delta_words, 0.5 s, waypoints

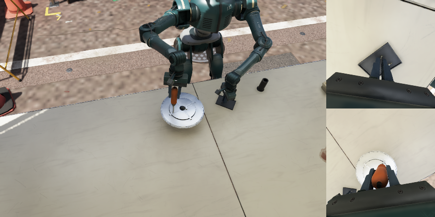R 57 882 682, -4 97 -26, -99 0 13, 32. L 390 1125 830, 0 100 0, -23 0 97, 7. Base. Camera 1914, 0 83 56, 100 0 0

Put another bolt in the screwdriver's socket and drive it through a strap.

R down 3 tipaway 0 close 32 L right 0 tipaway 0 open 2 B500500500
